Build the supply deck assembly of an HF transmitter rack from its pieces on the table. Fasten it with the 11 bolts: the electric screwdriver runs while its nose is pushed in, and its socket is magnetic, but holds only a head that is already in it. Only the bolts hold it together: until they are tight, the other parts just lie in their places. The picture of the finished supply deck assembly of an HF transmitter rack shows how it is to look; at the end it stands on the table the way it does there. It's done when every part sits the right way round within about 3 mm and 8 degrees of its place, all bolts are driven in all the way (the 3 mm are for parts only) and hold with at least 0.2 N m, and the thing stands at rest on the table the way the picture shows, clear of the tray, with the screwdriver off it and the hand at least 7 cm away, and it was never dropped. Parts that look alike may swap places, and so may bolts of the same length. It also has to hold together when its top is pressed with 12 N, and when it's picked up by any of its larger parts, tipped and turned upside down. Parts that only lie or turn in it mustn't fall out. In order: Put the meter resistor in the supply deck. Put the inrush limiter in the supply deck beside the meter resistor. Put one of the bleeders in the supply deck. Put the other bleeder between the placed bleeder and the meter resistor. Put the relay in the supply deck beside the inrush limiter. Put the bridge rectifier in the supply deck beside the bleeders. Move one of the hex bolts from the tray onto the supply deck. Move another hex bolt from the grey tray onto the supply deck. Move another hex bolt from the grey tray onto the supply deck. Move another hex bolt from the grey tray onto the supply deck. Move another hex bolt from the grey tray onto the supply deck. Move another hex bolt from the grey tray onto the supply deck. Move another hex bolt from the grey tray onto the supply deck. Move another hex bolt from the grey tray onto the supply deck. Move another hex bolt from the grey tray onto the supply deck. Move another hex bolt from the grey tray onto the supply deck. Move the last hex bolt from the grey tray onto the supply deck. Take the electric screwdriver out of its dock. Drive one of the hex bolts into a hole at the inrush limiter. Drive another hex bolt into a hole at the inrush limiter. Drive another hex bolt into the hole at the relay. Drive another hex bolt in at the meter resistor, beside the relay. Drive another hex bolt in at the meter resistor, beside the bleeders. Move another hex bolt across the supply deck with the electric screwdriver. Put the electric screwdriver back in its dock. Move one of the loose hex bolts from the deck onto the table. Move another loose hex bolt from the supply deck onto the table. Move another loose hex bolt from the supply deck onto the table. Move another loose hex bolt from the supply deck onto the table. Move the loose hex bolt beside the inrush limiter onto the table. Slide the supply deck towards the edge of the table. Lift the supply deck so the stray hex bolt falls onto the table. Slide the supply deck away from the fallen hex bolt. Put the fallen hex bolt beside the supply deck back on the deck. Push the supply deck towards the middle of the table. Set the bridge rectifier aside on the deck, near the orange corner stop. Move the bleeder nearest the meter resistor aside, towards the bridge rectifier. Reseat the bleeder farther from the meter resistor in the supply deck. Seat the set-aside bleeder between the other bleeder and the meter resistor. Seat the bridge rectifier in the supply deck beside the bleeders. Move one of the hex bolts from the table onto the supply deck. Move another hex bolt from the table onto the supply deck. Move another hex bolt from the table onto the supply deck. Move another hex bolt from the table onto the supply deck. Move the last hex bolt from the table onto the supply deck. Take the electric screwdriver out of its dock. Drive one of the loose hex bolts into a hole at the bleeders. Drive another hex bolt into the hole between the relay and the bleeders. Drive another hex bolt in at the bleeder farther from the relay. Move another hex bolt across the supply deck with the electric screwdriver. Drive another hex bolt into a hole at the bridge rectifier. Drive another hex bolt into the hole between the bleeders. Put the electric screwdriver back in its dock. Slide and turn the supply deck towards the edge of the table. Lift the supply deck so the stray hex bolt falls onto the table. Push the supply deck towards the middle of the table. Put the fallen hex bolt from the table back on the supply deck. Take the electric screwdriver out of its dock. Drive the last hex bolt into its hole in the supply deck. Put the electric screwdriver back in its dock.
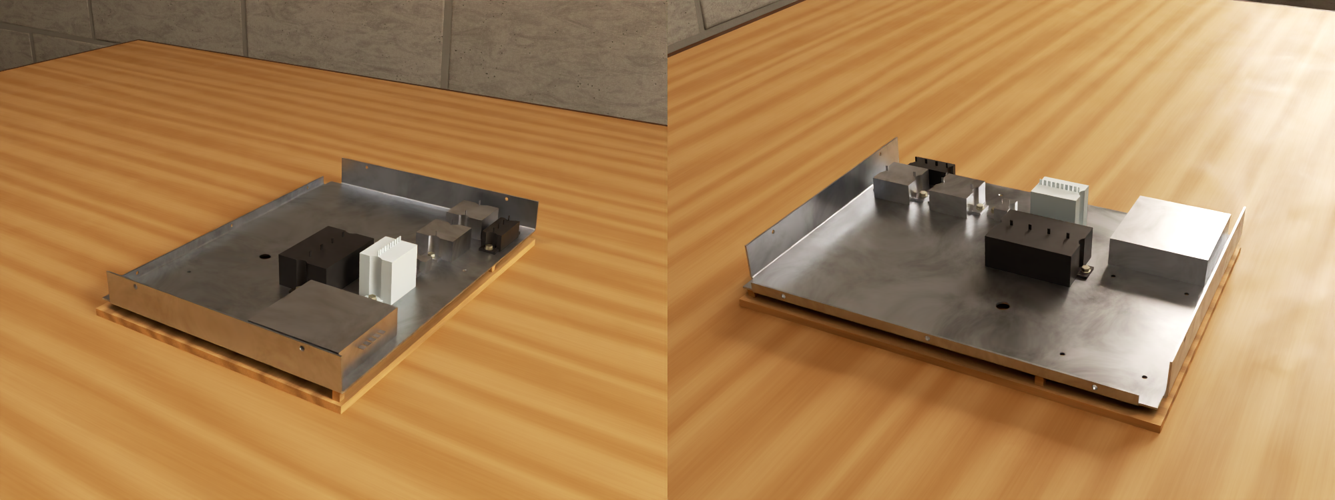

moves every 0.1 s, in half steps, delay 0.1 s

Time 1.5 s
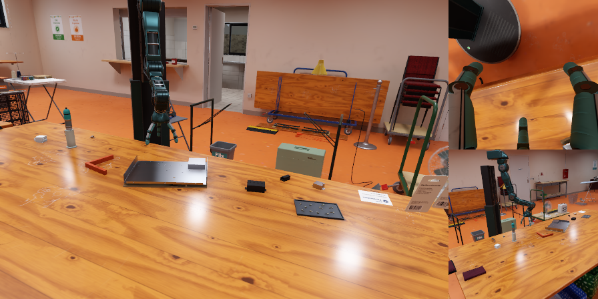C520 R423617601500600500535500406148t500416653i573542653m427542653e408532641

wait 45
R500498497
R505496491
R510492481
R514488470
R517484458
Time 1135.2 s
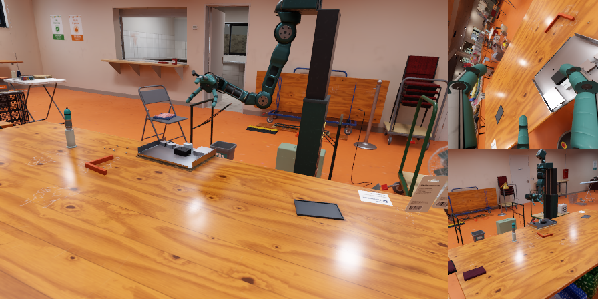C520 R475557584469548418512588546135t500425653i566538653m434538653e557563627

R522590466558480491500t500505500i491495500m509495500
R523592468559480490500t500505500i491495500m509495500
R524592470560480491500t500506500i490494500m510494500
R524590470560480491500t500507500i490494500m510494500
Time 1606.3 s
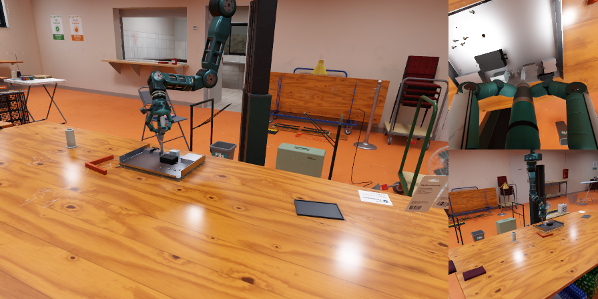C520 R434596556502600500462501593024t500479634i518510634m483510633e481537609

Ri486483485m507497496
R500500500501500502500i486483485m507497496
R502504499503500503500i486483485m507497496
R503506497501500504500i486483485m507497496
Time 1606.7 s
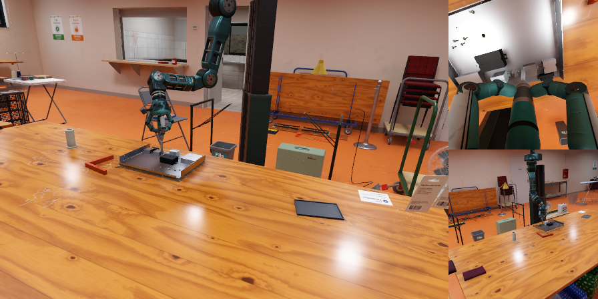C520 R434596556501600500462500593024t500479634i518510634m483510633e481537609

R503506497501500504500i486483485m507497496
R504504499i486483485m508497496
R504506499501500504500i486483485m508497497
R504508499i486483485m508497497
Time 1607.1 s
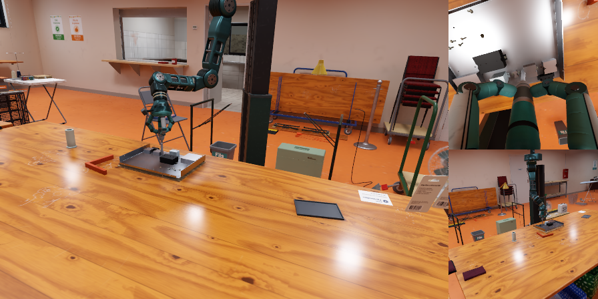C520 R434597555499600501462498593024t500479634i518510634m483510633e482537609

R504506499503500503500i486483485
R504506499i486483485
R504508499501500502500i486483485
Ri486483485
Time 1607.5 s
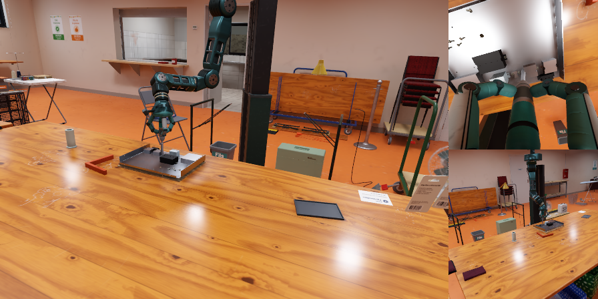C520 R435597555496600503462496593024t500479634i518510634m483510633e483538610

R501508502i486483485
Ri486483485
R498508501501500502500i486483485m508496497
Ri486483485m508496496
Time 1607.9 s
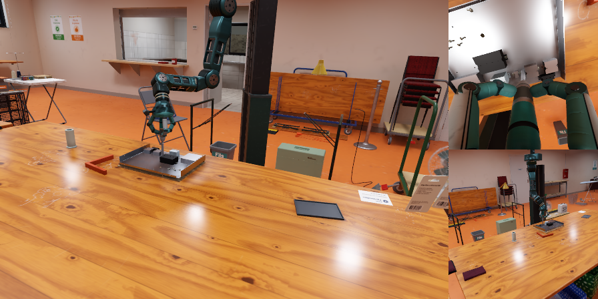C520 R436598555496600502462496593024t500479634i518510634m483510633e483538610

Ri486483485m508496496
Ri486483485m508496496
Rt501514490i486483485m508496496
Ri486483485m508496496
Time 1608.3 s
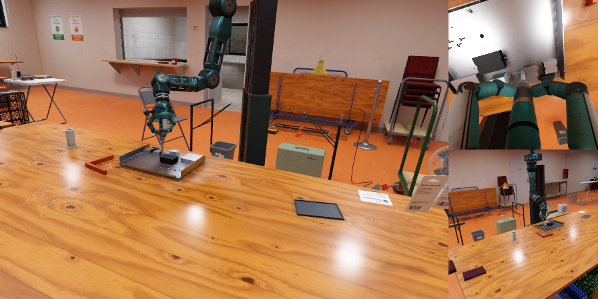C520 R435598555495600503462496593024t500479634i518510634m483510633e483538610

Ri486483485m508496496
Ri486483485m508496496
R500506503i486483485m508496496
R500502503i486483485m508496496
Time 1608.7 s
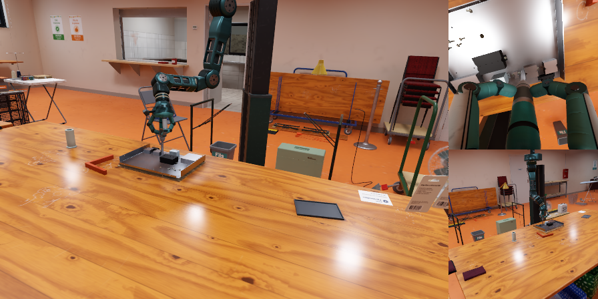C520 R435598555495600503462496593024t500479634i518510634m483510633e483538610

R500498503i486483485m508496496
R500496500i486483485m508496496
R500496500i486483485m508496496
Ri486483485m508496496
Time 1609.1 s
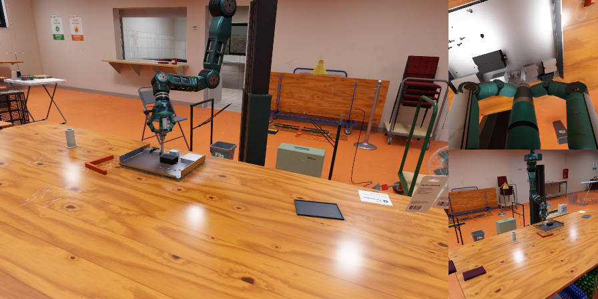C520 R435597555495600503462496593024t500479634i518510634m483510634e483538610

R500496500i486483485m508496496
Ri486483485m508496496
Ri486483485m508496496
Ri486483485m508496496
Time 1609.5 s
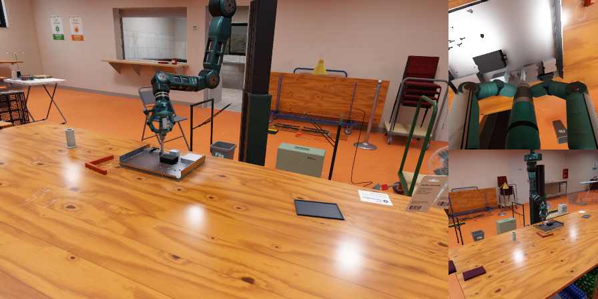C520 R435596555495600503462495593024t500479634i518510634m483510634e483538610

Ri486483485m508496496
Ri486483485m508496496
R501496502i486483485m508496496
Ri486483485m508496496
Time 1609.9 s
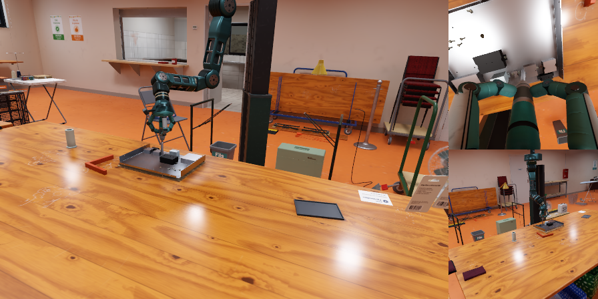C520 R435596555495600503462495593024t500479634i518510634m483510634e483538610

R500496503i486483485m508496496
Ri486483485m508496496
R500504500i486483485m508496496
R501508502i486483485m508496496
